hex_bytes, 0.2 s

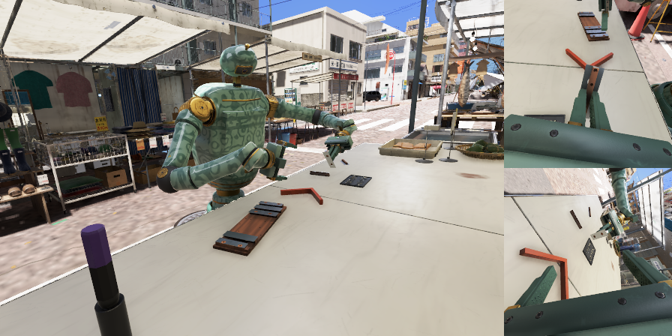R 122 227 926, 66 29 70, 33 -94 7, 110. L 331 261 1111, -56 54 -63, -69 13 71, 8. Base. Camera 374, -1 25 97, 100 5 0

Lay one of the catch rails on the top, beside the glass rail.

84782F9946728CA9F100D94C8709768099B85EAFFF800800800
